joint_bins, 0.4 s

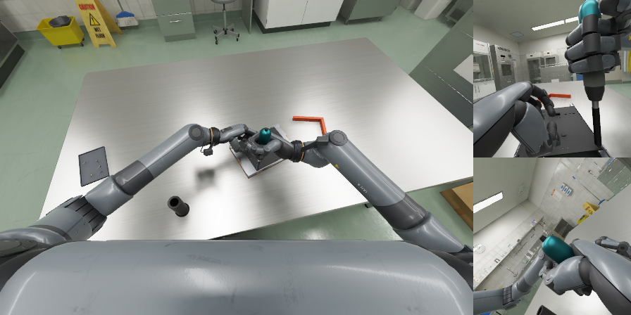R joints -2 48 -21 122 129 -48 8, 375 -26 191, -52 85 2, 85 52 1, 0, tips 38 58 105, 24 37 70, 6 36 69, -12 33 64. L joints 20 34 -41 103 93 -36 -23, 482 -61 62, -20 -68 -70, -61 65 -46, 1, tips 17 -34 108, 25 -58 109, 6 -44 75, -13 -40 67. Torso joints 634. Base. Head 0 60. Camera 119 0 612, 50 0 -87, 0 -100 0

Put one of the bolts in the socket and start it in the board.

120 129 127 136 122 152 129 0 128 128 128 128 128 128 128 128 128 128 128 128 129 127 128 126 129 127 127 2 128 128 128 128 128 128 128 128 128 128 128 128 128 128 128 128 128 128
